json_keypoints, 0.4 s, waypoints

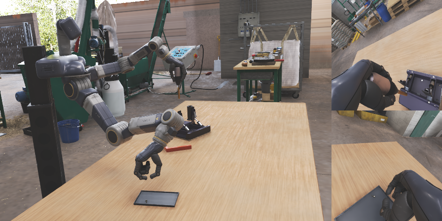R 311 -664 73, -2 -26 -97, -100 0 2, 2, tips 17 35 106, 18 59 108, 7 44 74, -10 40 66, -22 39 59. L 631 42 325, 1 1 -100, -98 17 -1, 27, tips 14 -24 125, 24 -66 125, 7 -65 125, -10 -43 56, -21 -42 51. Base. Camera 159 -1711 580, 21 95 -23, 97 -23 -6
{"right": {"points": [313.7, -633.7, 189.0, 322.2, -664.4, 72.8, 300.6, -664.4, 73.2], "thumb": [17.5, 34.7, 106.2], "index": [18.4, 58.9, 107.8], "middle": [6.6, 43.6, 73.9], "ring": [-9.9, 40.3, 66.3], "little": [-21.7, 39.4, 59.4]}, "left": {"points": [629.3, 41.3, 445.3, 607.7, 46.1, 325.0, 654.1, 37.9, 325.6], "thumb": [14.0, -23.5, 124.5], "index": [23.6, -65.8, 125.4], "middle": [6.5, -65.4, 125.3], "ring": [-10.3, -43.0, 56.2], "little": [-21.5, -41.7, 51.2]}, "base": [0.0, 0.0, 0.000]}

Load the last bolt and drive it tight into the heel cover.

{"right": {"points": [314.2, -632.7, 189.5, 322.9, -663.3, 73.3, 301.3, -663.4, 73.7], "thumb": [17.5, 34.9, 106.5], "index": [18.0, 58.9, 107.9], "middle": [6.6, 43.6, 73.7], "ring": [-9.9, 40.3, 65.9], "little": [-21.6, 39.3, 59.3]}, "left": {"points": [630.1, 41.8, 445.9, 615.5, 46.1, 325.7, 647.4, 40.3, 326.0], "thumb": [16.3, -45.5, 118.5], "index": [22.2, -54.8, 121.7], "middle": [5.5, -57.1, 122.2], "ring": [-10.4, -43.3, 56.0], "little": [-20.8, -40.7, 52.4]}, "base": [-2.5, -4.1, 0.000]}
